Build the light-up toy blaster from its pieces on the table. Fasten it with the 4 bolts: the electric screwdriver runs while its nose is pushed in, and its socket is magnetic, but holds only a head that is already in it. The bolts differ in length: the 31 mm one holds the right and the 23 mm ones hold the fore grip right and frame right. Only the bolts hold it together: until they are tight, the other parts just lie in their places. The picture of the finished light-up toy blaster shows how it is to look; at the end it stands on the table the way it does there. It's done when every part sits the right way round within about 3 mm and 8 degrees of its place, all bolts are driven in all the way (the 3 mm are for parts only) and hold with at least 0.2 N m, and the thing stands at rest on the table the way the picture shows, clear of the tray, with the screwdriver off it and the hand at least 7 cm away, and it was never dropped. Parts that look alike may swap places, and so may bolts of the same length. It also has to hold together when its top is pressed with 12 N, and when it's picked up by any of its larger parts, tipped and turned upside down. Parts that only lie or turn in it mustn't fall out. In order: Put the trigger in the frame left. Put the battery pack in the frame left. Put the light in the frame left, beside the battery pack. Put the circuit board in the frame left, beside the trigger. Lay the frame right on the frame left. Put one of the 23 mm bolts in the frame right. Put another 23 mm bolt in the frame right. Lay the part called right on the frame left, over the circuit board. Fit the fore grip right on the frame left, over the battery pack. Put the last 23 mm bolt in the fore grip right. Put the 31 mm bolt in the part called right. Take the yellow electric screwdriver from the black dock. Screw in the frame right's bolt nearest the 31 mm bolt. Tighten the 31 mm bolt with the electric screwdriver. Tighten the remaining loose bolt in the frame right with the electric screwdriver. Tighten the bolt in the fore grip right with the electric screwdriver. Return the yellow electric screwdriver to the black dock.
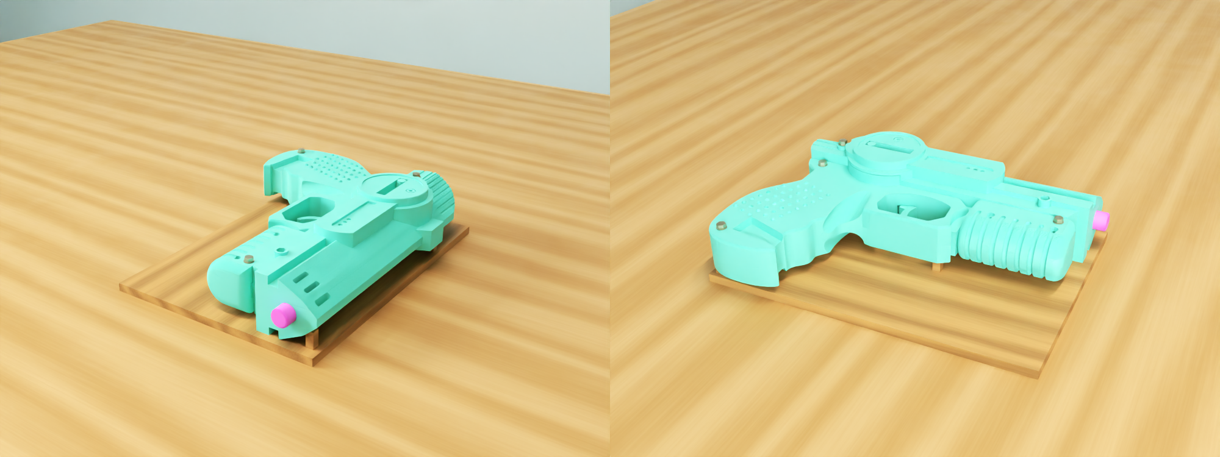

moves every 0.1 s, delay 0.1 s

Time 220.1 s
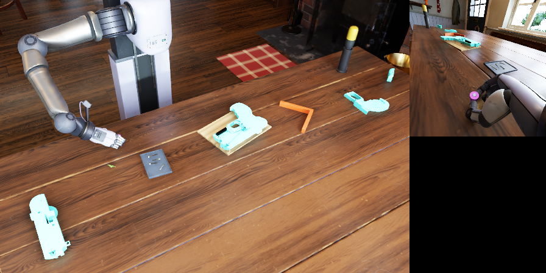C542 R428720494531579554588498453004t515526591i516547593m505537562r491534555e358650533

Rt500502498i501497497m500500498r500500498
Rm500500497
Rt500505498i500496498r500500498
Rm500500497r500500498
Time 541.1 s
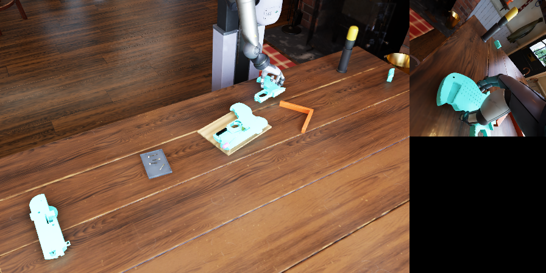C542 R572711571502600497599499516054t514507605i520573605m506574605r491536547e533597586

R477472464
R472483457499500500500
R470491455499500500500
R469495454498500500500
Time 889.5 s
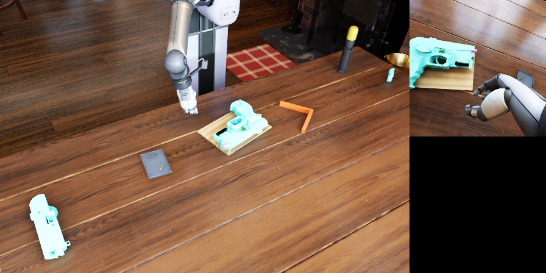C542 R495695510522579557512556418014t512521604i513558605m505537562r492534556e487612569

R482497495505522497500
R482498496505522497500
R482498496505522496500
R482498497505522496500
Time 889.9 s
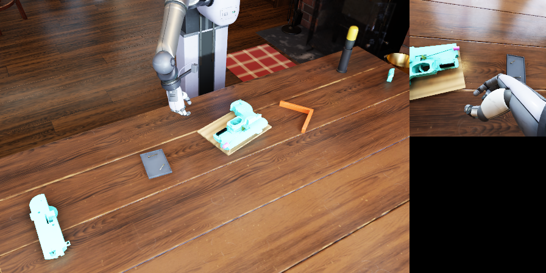C542 R489695507540575553492561421014t512521604i513558605m505537562r492534556e483614568

R482498497505522495500
R482497497504522496500
R482498497503522495500
R482498497503521495500
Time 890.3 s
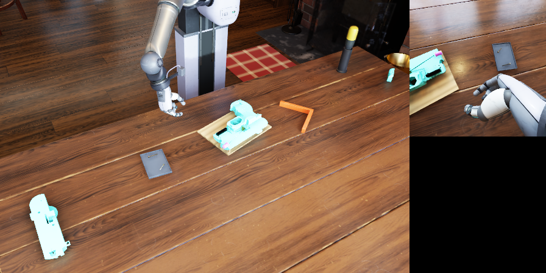C542 R483694505557569544474566430014t512521604i513558605m505537562r492534556e479615568

R482498497503522494500
R482498497503522494500e491501502
R482498498502522494500
R483499498502522494500
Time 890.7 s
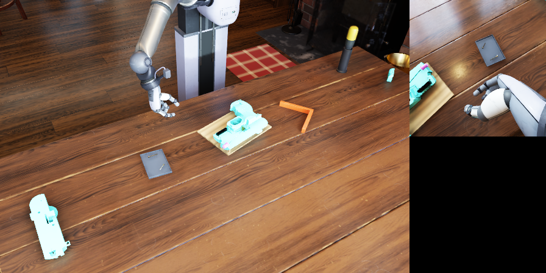C542 R477693503572563529462571441014t512521604i513558605m505537562r492534556e474615569

R483499498501522494500
R483499498501522494500
R483499498501521494500
R485499499501520494500
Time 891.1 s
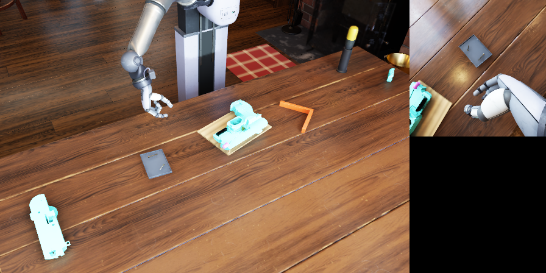C542 R470693501582557509453575454014t512521604i513558605m505537562r492534556e471614570

R486498498500519495500
R488498499500517496500
R490498499500514496500
hold
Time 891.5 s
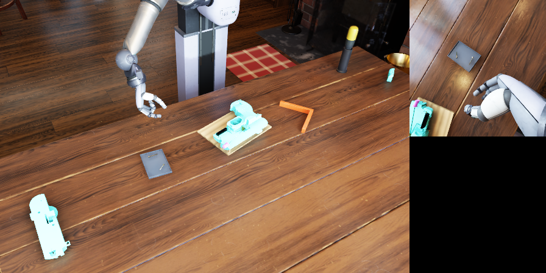C542 R466693499585551490449579466014t512521604i513558605m505537562r492534556e468613572

R498499500500504499500
hold
R501498501
hold
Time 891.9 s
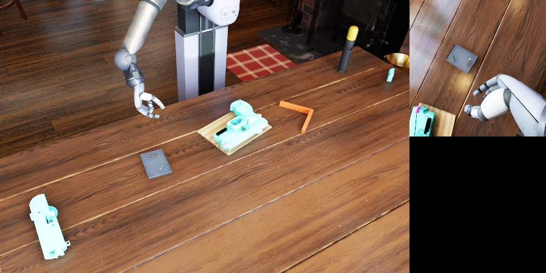C542 R464692499586550485448580469014t512521604i513558605m505537562r492534556e467612573

hold
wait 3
B501498500
B502492500
B504483500
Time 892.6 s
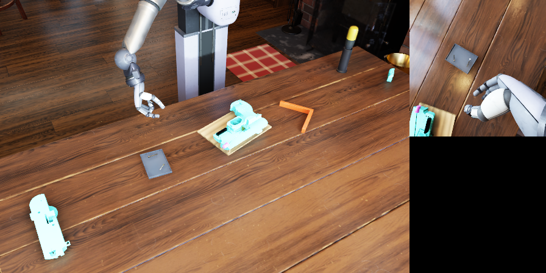C542 R464692499585550485448579468014t512521604i513558605m505537562r492534556e467612572

B506475500
B509467500
B511459500
B512453500
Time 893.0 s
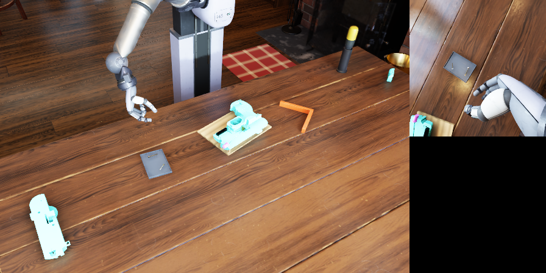C542 R457692492585550485448579468014t512521604i513558605m505537562r492534556e459612565

B513447500
B515442500
B516438500
B517435500
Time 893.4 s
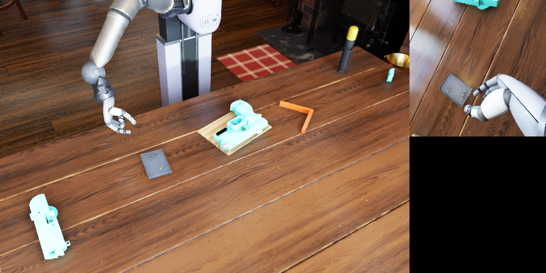C542 R441692476585550485448579468014t512521604i513558605m505537562r492534556e443612549

B517432500
B518431500
B518431500
B518433500
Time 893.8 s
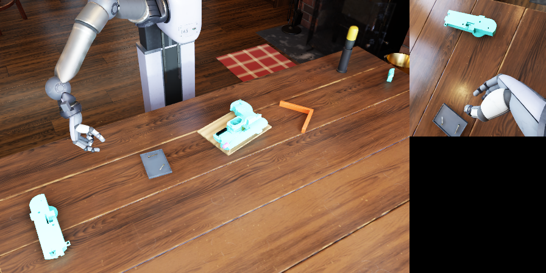C542 R419692455585550485448580468014t512521604i513558605m505537562r492534556e422612528

R501499501 B517435500
B516438500
B515441500
B514446500
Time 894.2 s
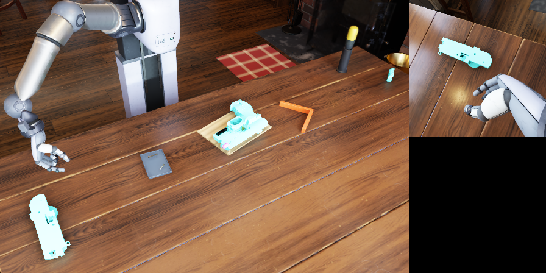C542 R399692434585550485448580469014t512521604i513558605m505537562r492534556e401612508

B512452500
B510459500
B509467500
B507474500
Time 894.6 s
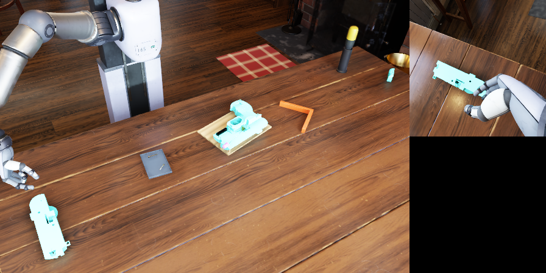C542 R383693418586550485448580469014t512521604i513558605m505537562r492534556e385612492

B504482500
B502490500
hold
hold
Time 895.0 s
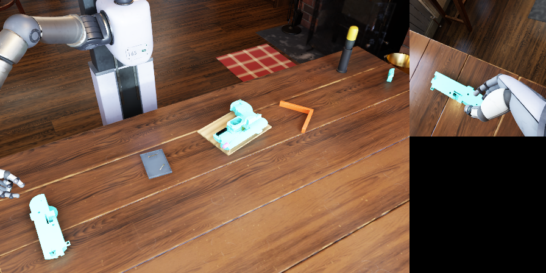C542 R377693412586550485448580469014t512521604i513558605m505537562r492534556e379612486

hold
hold
hold
hold
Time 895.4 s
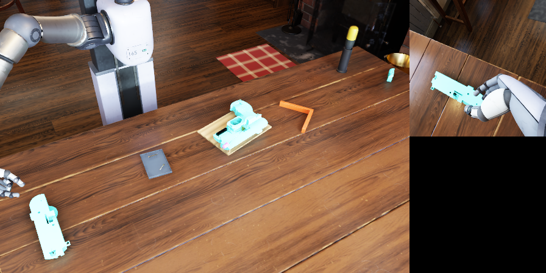C542 R377692413585550485448579468014t512521604i513558605m505537562r492534556e379612486

hold
hold
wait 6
R500500500
R499503498
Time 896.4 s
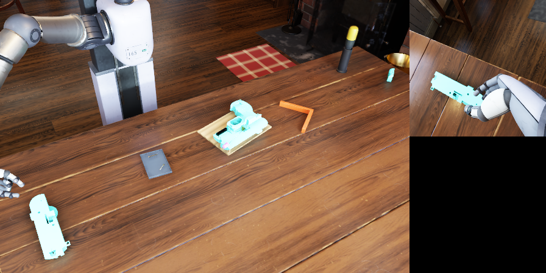C542 R377692413585550485448580468014t512521604i513558605m505537562r492534556e379612486

R497506496
R497508497
R499509499
hold
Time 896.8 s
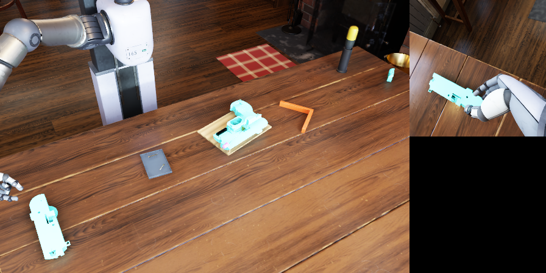C542 R376695411585550485448580469014t512521604i513558605m505537562r492534556e378615485

hold
R500500501
hold
hold
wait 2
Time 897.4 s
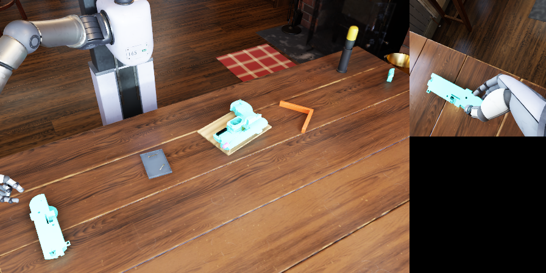C542 R376696411585550485448580468014t512521604i513558605m505537562r492534556e378616485

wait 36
R501500500
R504506496
R508514490
R513524483
R517531480
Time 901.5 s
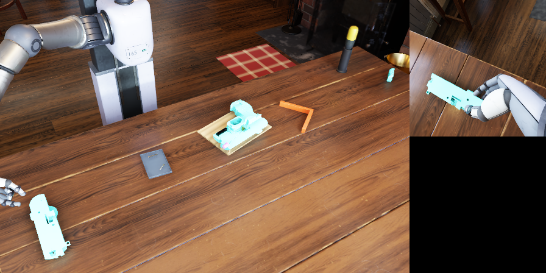C542 R377699409585550485448580468014t512521604i513558605m505537562r492534556e378618484

R519531480
R519526483
R517519488
R514514492
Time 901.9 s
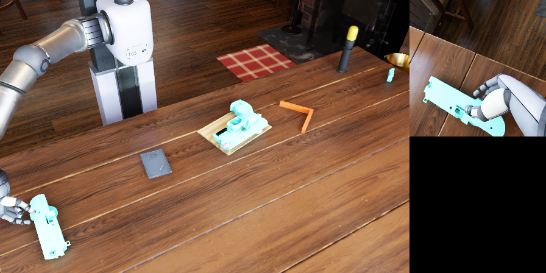C542 R384710402585550485448580469014t512521604i513558605m505537562r492534556e381631479

R512509495499500500500
R510506497
R509504498
R507503500
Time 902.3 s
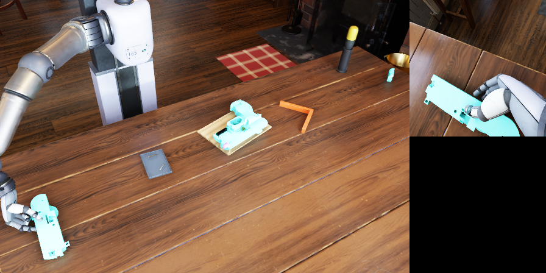C542 R387714400586550485448579468014t512521604i513558605m505537562r492534556e384636478

R505502500
hold
hold
hold
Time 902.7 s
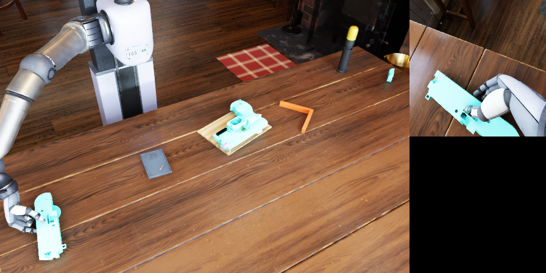C542 R389715399586550485448579468014t512521604i513558605m505537562r492534555e385637478

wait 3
Rt500504500i500497500
Rt500505500i500496500
Rt500505500i500496500
Rt500504500i500496500
Rt500504500i500496500
Rt500499500i500495500
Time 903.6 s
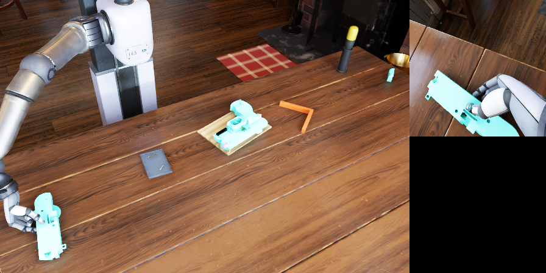C542 R389715399586550485448579468007t513526605i513553605m505537562r492534555e385637478

Rt500499500i501495500
Ri501495500
Rt500502500i500498500
Rt500506498i500496498m500500499r500500499
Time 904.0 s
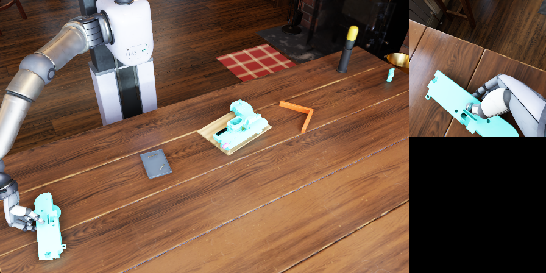C542 R389715399586550485448579468005t513525605i514549606m505537562r492534555e385637478

Rt501511497i501492497m500500497r500500498
Rt501512496i502490496
Ri502490496m500500497r500500498
R501499501i502489496m500500497r500500498
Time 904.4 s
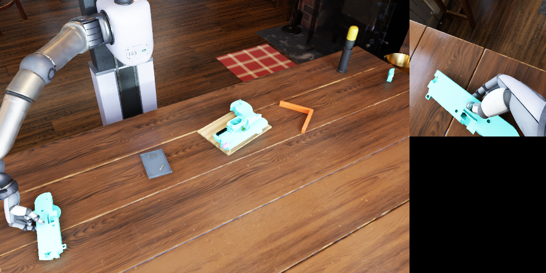C542 R389715399586550485448579468002t513528604i514548605m505537560r492534553e385637478

Rr500500498
Rm500500497r500500498
Rr500500498
Rm500500498r500500498
Rm500500498r500500498
Rt500510497m500500498r500500498
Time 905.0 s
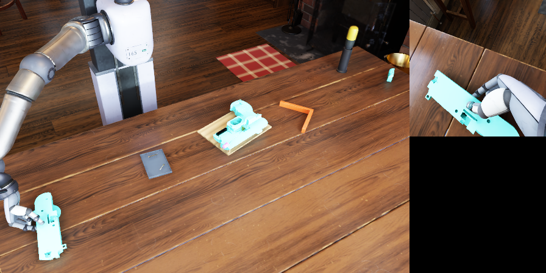C542 R389715399586550485448579468002t513528604i514547605m505537555r492534550e385637478

Rm500500498r500501498
hold
hold
Rr499501499
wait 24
R502497501498500502500
R504493502495500508500t499510497
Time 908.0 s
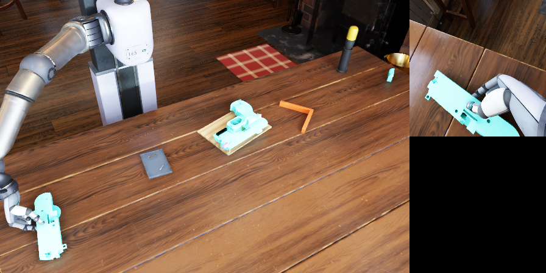C542 R389715399586550485448579468002t513528604i514547605m505537553r491536547e385637478

R507489502492500514500
R508487503491500517500
R509487504490500518500t500510497
R509488504490500518500
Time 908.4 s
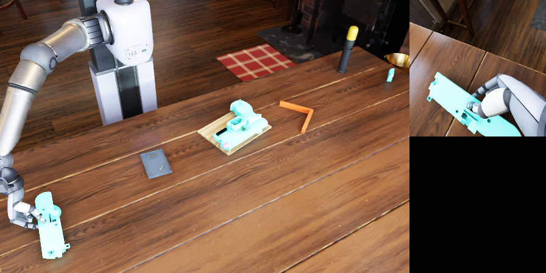C542 R390712399578559481439569462001t513528604i514547605m505537553r491536547e388628478

R510488505490500518500
R511489505490500518500
R511490506490500518500
R512491506490500517500
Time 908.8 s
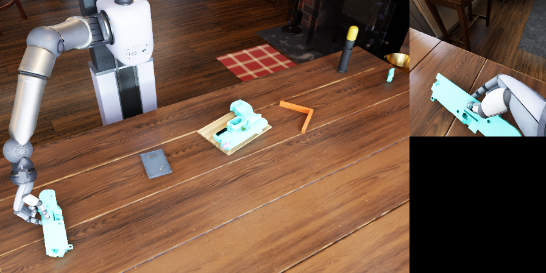C542 R393709400564572473425549455001t513529604i514547605m505537553r491536547e395617480

R513492507490500517500
R514492507490500517500t500510497
R515493508490500518500
R515494509490500518500
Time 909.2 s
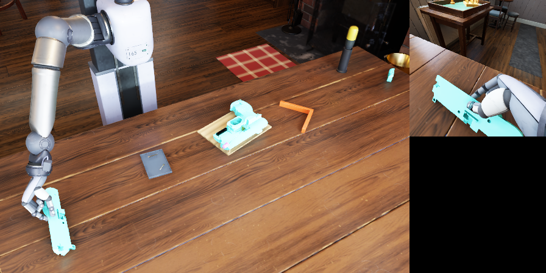C542 R397707402547580463417526450000t512529604i514546605m505537553r491536547e402611483

R516495509490500518500t501510497
R515496509490500517500e530501504
R515498509490500517500
R515499508490500517500
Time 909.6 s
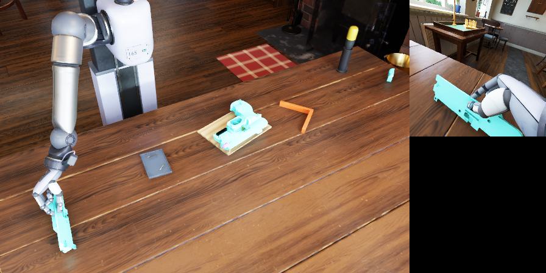C542 R401705404529583453414501449000t512529604i514546605m505537553r491536547e413610485

R516501507491500518500m500501500
R515502507491500518500
R515503507490500518500t502510497
R515504507490500517500
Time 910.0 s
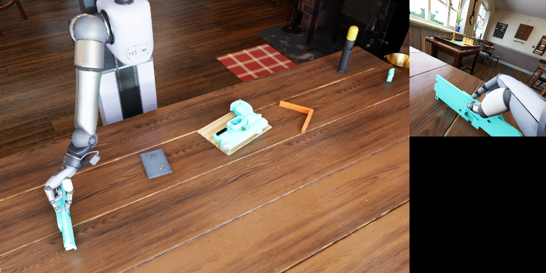C542 R405705406511581443417476450000t512529604i514546605m505538553r491536547e426614487

R515504507490500517500
R516505506490500517500
R515506506490500517500
R514507505491500516500
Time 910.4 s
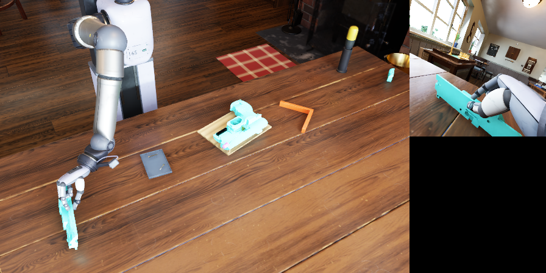C542 R410706408494574433424453454000t512529604i514546605m505538553r491536547e438622489

R513507505492500513500
R512507504496500508500
R510506502t502506498i501495498
R506500499500500501500t500501500i500499500
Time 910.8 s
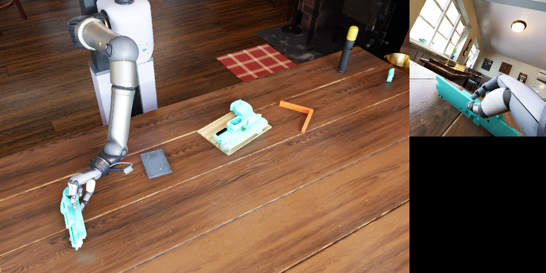C542 R414707410483565426434437460001t512529604i514546605m505538553r491536547e444631491

R502495496t500499500i500501500
R500493494t500498500i499503500
R499494496t501500500i500501500
R499497498t501499500i500502500
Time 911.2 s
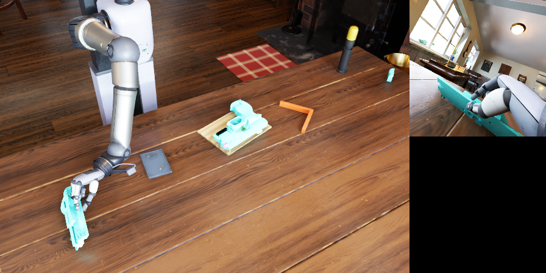C542 R415707409482565426434436460003t512527604i514547605m505538553r491536547e444631491

R500499499t500492500i499510501m500500502r500499502
R502503500t500484500i499519501m500497504r500499504
R503506501t500477500i499525501m500499503r501499504
R504508502t501478499i500519500m500499506r501499505
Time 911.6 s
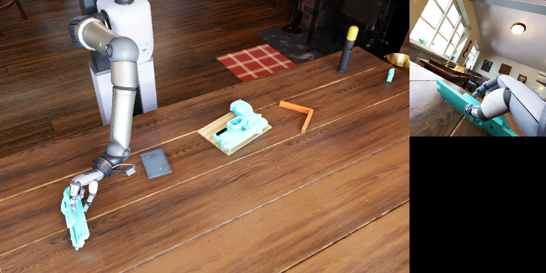C542 R415707408482565426434436460016t512519605i513557606m505537555r491535549e443631491

R503508502t501483498i500511499m500500505r500499505
R504507502t501490498m500500505
R505505502t500499500r500500502
R508503503t500505501
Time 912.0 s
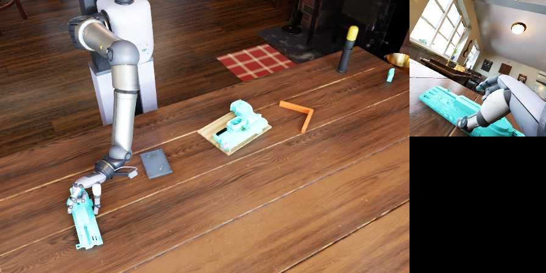C542 R417710408482565426434436460048t513496603i513576605m505536561r491534555e444634491

R510501505t500507501
R513499507
R513499507
hold
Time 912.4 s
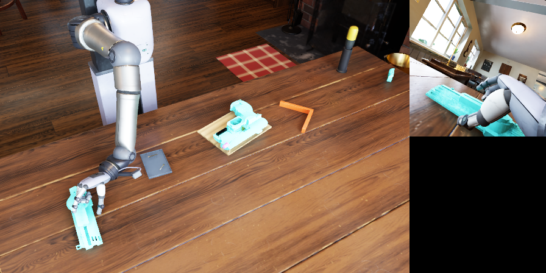C542 R420711410482565426434436460043t513501604i513577605m505536562r492534555e445634491

R505499502
hold
hold
R500499501
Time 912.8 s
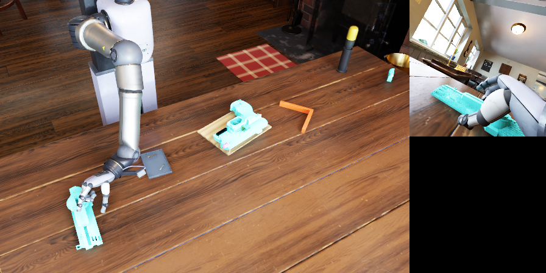C542 R422711410482565426434436460042t513502604i513577605m505536562r492534555e446634492

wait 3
R500496501
R500491501
R500485501e494484498
R500480501
R500476501
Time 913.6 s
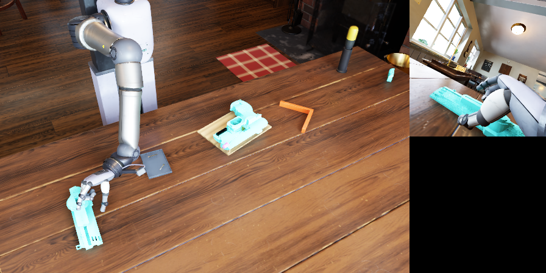C542 R422709411482565426434436460042t513502604i513577605m505536562r492534555e445632492

R500475501
R500479501
hold
R500495501
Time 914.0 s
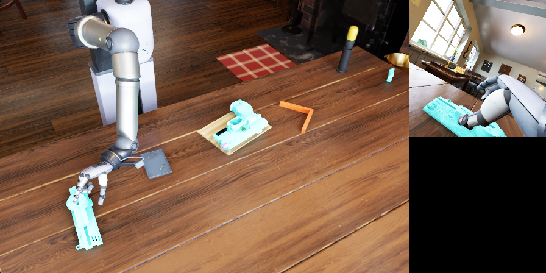C542 R422700410482565426434436460042t513502604i513577605m505536562r492534555e444624493

hold
hold
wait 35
Rt499499500i501502500m500500503
Rt499495500i503506500m499504519
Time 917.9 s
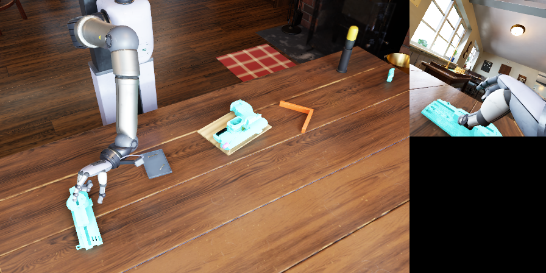C542 R422699410482565426434436460042t513502604i513577605m505536563r492534555e444623493

Rt500491500i505510500m498524537
Rt500490499i505510499m498544536
Rt500493499i504506499m499544521
Rm502531505
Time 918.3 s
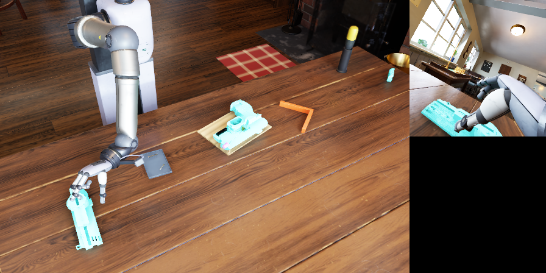C542 R422699410482565426434436460073t513492604i518588605m503567603r492534555e444623493

Rm502515501
Rm502506500
Rm501502500
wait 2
R501498501t500504501i500496501m500496500
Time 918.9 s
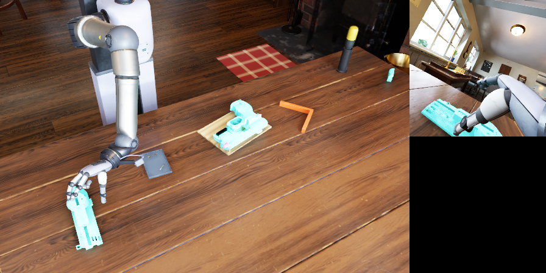C542 R422699410482565426434436460081t512490603i520589604m505589605r492534555e444623493

R502490502500498500500t500511501i500488501m500488500
R503483502501496500500t500512501i500487501m500488500
R505481503503491500500t500512500i500489500m500488500e492477504
R507486504504486500500t500511500i500490500m500488500e486476501
